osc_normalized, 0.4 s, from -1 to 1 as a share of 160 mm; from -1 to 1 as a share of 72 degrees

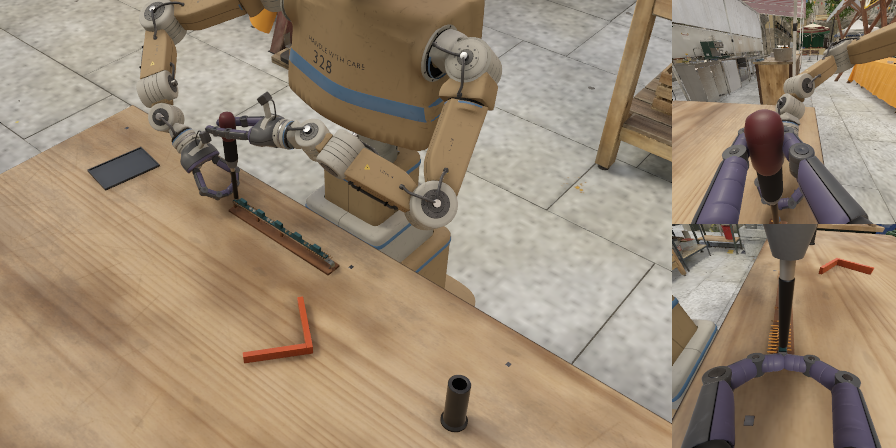R 373 -112 37, 1 86 -50, 100 0 1, 0, tips 0 -6 130, 0 5 130. L 356 -115 228, 16 -97 -17, -99 -16 2, 10, tips 0 -9 150, 0 -36 157. Base. Camera 1220 992 1178, -55 -50 -67, -67 74 -1

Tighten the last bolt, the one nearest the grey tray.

[0.000, 0.000, 0.000, 0.000, 0.000, 0.000, 1.00, 0.000, 0.000, 0.000, 0.000, 0.000, 0.000, -0.011, 0.013, -0.001, 0.001, -0.005, -0.084, 1.00, 0.000, 0.000, 0.000, 0.000, 0.002, 0.006, 0.000, 0.000, 0.000]
